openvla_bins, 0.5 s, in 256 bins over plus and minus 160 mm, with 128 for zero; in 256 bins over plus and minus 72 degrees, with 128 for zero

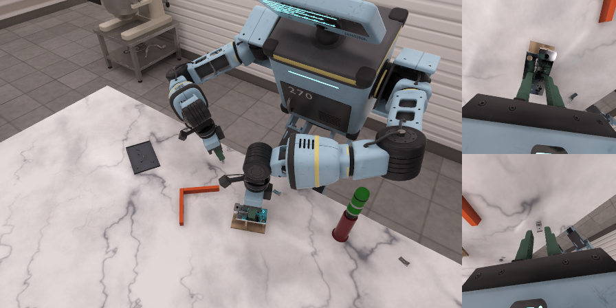R -39 0 1052, 32 60 73, -25 -69 68, 24. L 65 163 863, -1 70 71, 19 -70 69, 27. Base. Camera 798, 1 -70 -71

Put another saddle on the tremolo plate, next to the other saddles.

128 128 129 128 128 128 55 127 129 129 128 128 128 0 128 128 128
